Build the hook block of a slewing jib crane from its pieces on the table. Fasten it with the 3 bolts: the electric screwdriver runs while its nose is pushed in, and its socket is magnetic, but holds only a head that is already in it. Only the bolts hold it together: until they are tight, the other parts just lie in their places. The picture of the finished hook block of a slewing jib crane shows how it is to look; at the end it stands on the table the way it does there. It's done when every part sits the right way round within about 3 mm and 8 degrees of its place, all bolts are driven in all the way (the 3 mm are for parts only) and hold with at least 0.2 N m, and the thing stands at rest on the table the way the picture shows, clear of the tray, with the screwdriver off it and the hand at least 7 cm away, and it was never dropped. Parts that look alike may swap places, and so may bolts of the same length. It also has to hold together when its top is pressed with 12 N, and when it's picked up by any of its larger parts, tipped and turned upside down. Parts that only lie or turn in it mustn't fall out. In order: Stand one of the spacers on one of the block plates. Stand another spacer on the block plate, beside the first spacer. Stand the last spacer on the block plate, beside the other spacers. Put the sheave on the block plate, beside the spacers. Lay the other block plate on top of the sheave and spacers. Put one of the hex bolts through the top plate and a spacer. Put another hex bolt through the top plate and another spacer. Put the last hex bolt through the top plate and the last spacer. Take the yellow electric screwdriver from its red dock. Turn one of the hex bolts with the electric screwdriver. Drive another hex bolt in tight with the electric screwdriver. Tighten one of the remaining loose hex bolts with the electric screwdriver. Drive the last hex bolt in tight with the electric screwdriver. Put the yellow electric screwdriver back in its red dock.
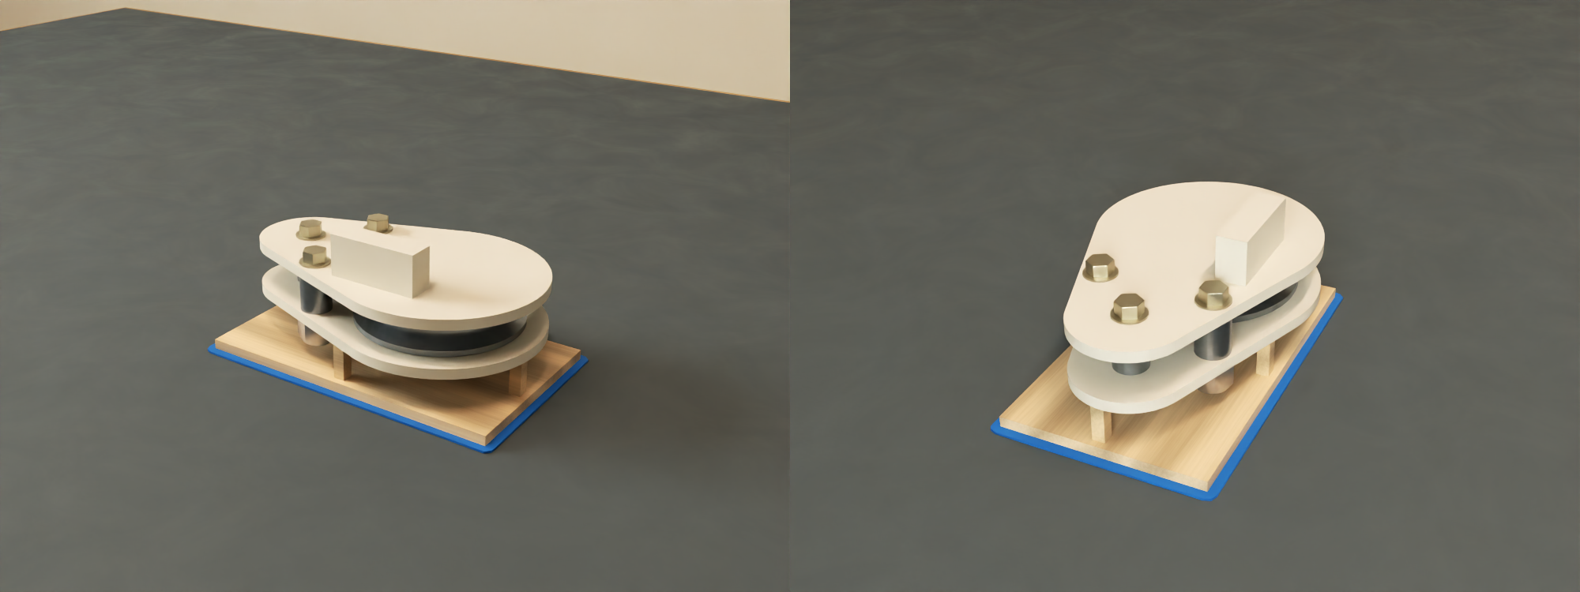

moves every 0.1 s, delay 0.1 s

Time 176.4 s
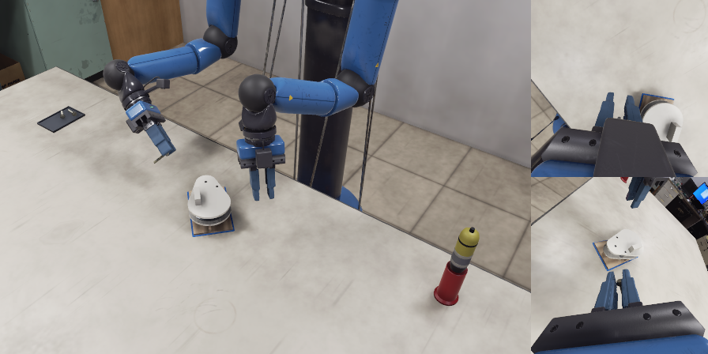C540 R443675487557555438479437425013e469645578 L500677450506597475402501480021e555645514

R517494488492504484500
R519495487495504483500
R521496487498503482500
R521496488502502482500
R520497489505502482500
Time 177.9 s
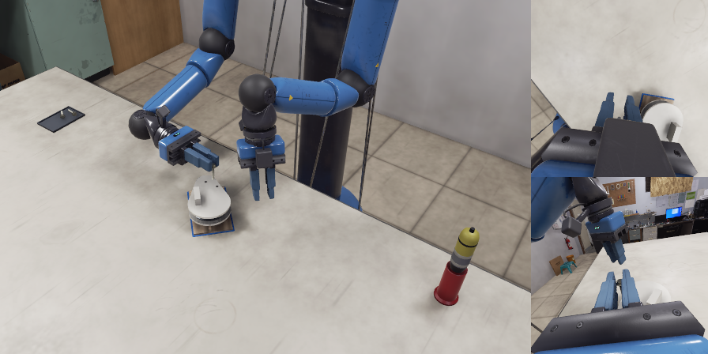C540 R472670470580505440440497420013e467643570 L500677450506597475402501480021e555645514

R502507499
hold
hold
hold
hold
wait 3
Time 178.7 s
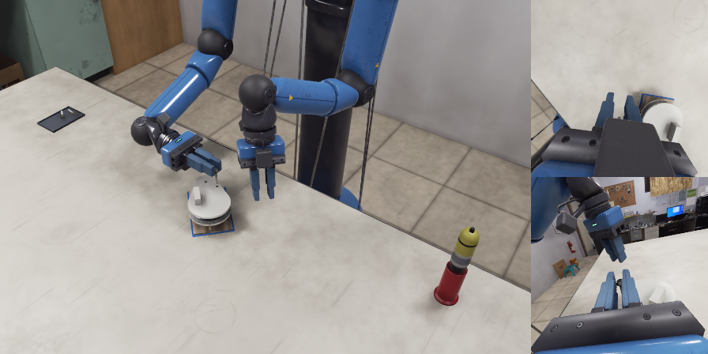C540 R473673469580504440440500420013e466643568 L500677450506597475402501480021e555645514

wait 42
R500501500
R500503501
R500504501501500500500
R500504501
R500503500501500499500
hold
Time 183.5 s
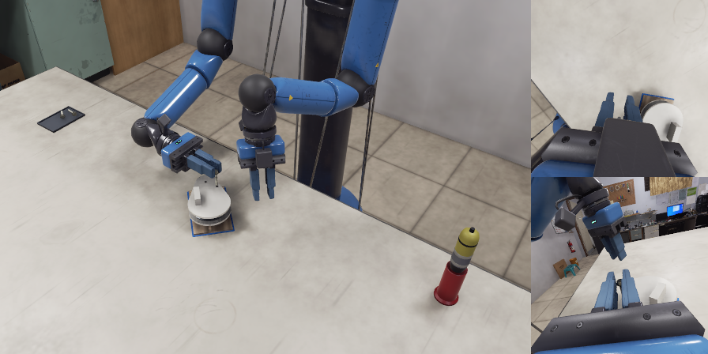C540 R473674470580504440440501420013e466643568 L500677450506597475402501480021e555645514

R501500500500500500500
hold
hold
hold
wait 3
R500501500
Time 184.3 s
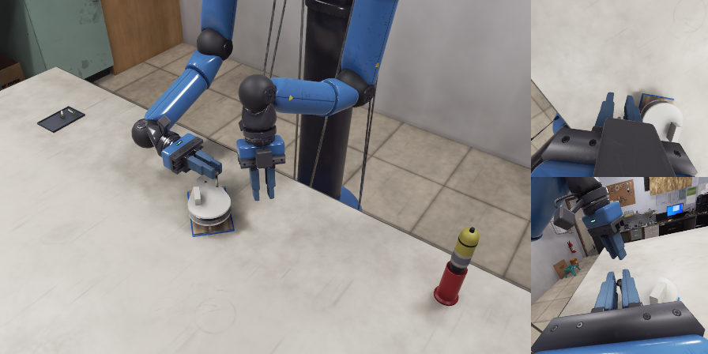C540 R473675470580504440440502420013e466643567 L500677450506597475402501480021e555645514

hold
hold
R500501500
hold
hold
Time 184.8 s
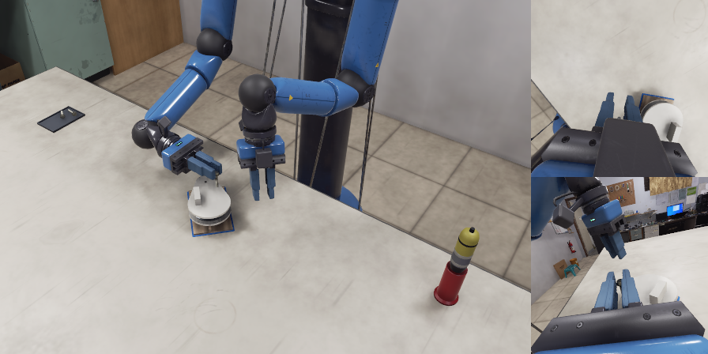C540 R473676469580504440440502420013e465643567 L500677450506597475402501480021e555645514

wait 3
R500501501
hold
hold
R500501500
hold
hold
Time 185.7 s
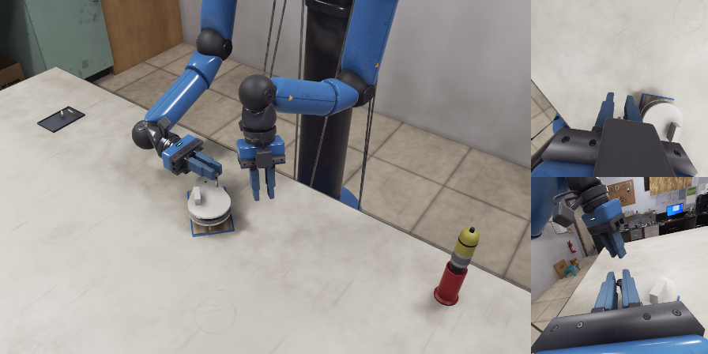C540 R473676470580504440440502420013e465642567 L500677450506597475402501480021e555645514

R500500500
R500501500
hold
R500501500
hold
R501501499
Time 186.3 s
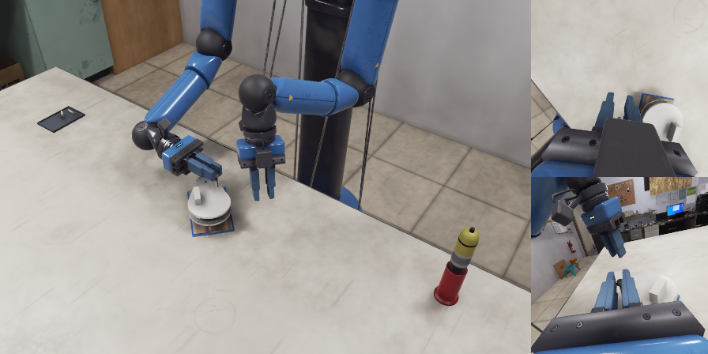C540 R473677470580504440440502420013e465642567 L500677450506597475402501480021e555645514

hold
R500500500
R500501500
hold
R500502500
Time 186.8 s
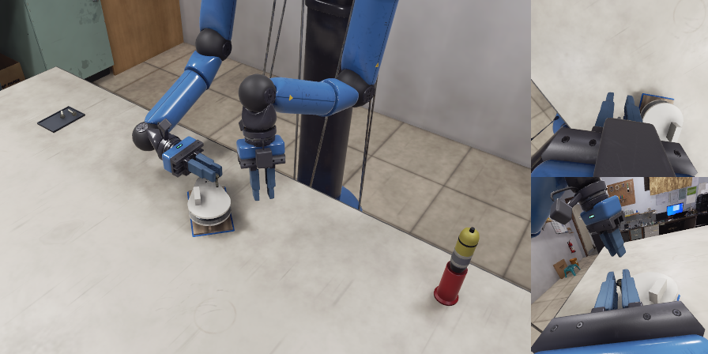C540 R473677469580504440440502420013e465642566 L500677450506597475402501480021e555645514

R499504501
R499504501
R500504500
R500504500
R500504501
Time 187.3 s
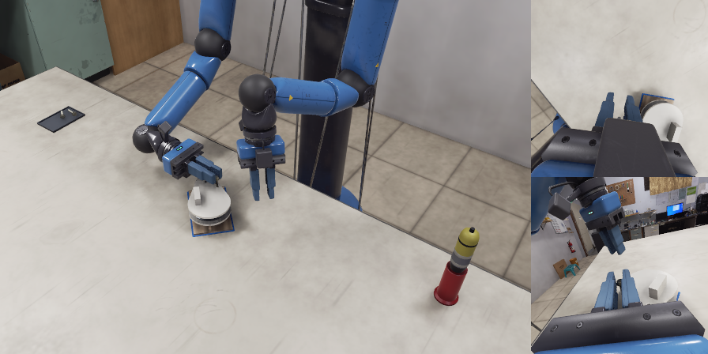C540 R473679469580504440440501420013e464642565 L500677450506597475402501480021e555645514

R500504501
R501505500
R501505500
R500505501
R500504501
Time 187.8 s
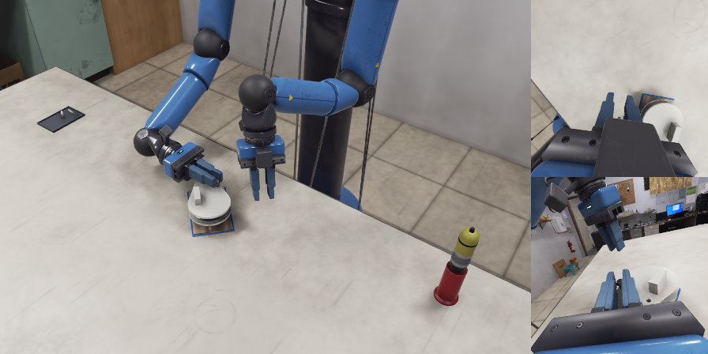C540 R473682470580504440440501420013e464642564 L500677450506597475402501480021e555645514

hold
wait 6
R500500500500500500514
R500500500500500500506
hold
hold
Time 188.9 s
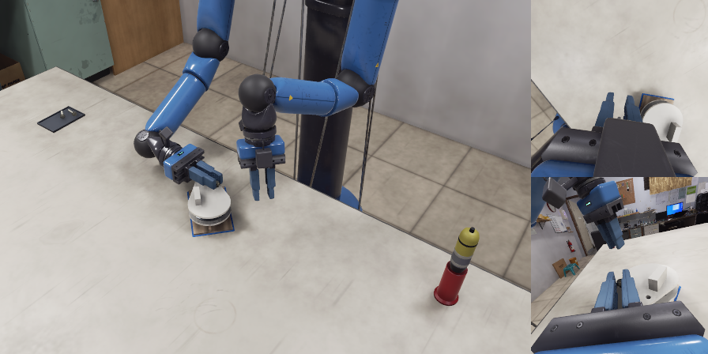C540 R473683470580504440440501420013e463641564 L500677450506597475402501480021e555645514

hold
hold
hold
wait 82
R500499500
R500490501
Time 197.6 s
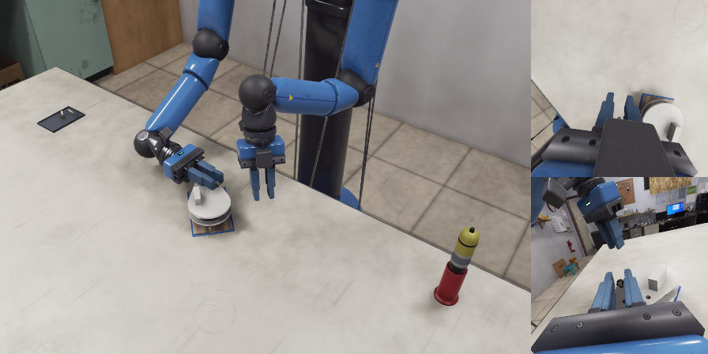C540 R473683470580504440440502420019e463641564 L500677450506597475402501480021e555645514

R500479501
R493475506500502504500
R483477513499504509500
R475488520499506513500
R469500524499507516500
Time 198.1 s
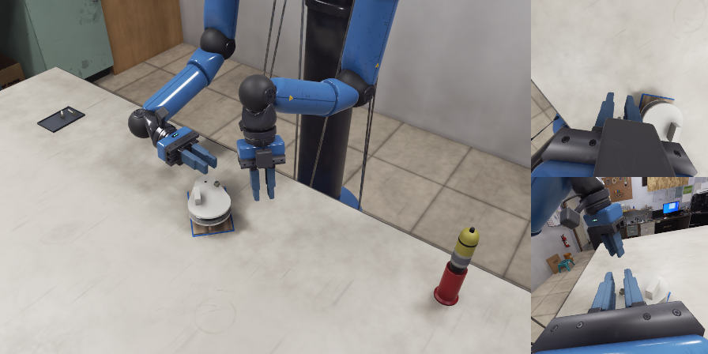C540 R468673473577511437437495423019e467644572 L500677450506597475402501480021e555645514

R466506525500507517500
R464507525501507517500
R464508527503507517500
R464508528504507517503
R463507529505507517500
